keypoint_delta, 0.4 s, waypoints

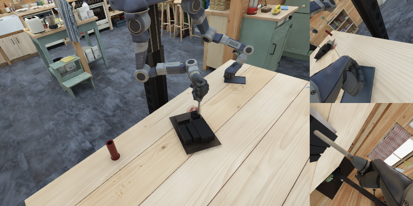R 128 564 715, -55 10 -83, 83 8 -55, 0, tips 35 64 103, 20 37 69, 6 36 68, -9 33 62, -23 37 54. L 472 803 1211, 0 100 0, 94 0 34, 0, tips 18 -40 106, 19 -52 108, 7 -45 63, -10 -43 56, -22 -42 51. Base. Camera 1562, -7 62 78, 99 12 0

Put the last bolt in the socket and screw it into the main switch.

R500500500499500500499500500t499502499i501508490m500507491r499508491l502501500 L502478500504500501496500499t502482489i504516488m500500501r500500500l500500500 B500500500
